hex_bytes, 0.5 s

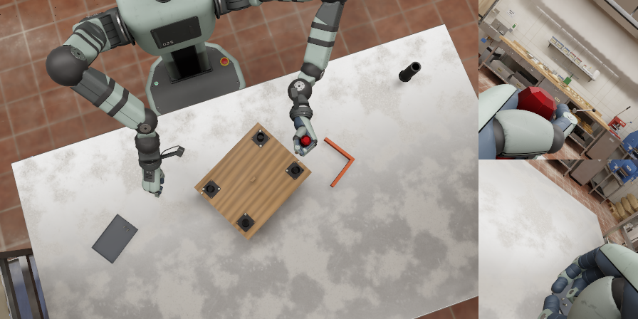R -248 1221 106, 8 100 -5, -19 -3 -98, 0, tips 15 31 91, 16 48 92, 5 36 62, -8 33 55. L 145 1046 171, -60 -9 -80, -80 7 60, 0, tips 31 -55 86, 16 -29 60, 4 -28 60, -7 -25 56. Base. Camera 1418, 0 99 15, 100 0 0

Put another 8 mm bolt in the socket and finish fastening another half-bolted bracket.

2B698B7C88AE7AAC89FFF800800800800800800800800800800800800801803803800800800FFF80080C7F08008008008118007F3800800800800800800
